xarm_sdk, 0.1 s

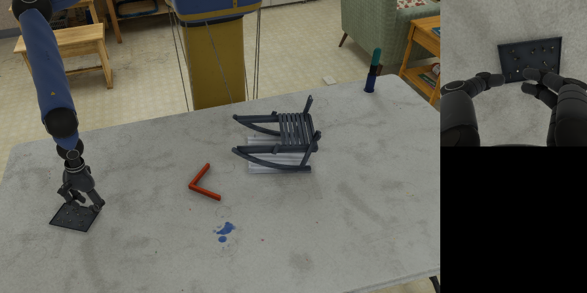R 805 -657 48, 2 -12 -99, -63 -77 8, 30, tips 0 -27 159, 15 25 160, -15 26 160. Base. Camera 1738 -322 1038, -74 12 -66, 22 97 -7
arm.set_servo_cartesian([805.1, -656.6, 48.5, 175.5, -5.4, -39.0])
arm.set_gripper_position(169)
arm.move_thumb(0.0, -27.2, 158.8)
arm.move_index(15.2, 25.3, 160.3)
arm.move_middle(-15.2, 25.6, 160.0)
base.move(0.0, 0.0, 0.0)

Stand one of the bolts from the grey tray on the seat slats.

arm.set_servo_cartesian([804.5, -675.1, 43.3, 174.1, -6.3, -39.8])
arm.move_thumb(0.0, -27.5, 158.7)
arm.move_index(15.2, 25.2, 160.2)
arm.move_middle(-15.2, 25.7, 159.9)
base.move(0.1, -0.2, 0.0)
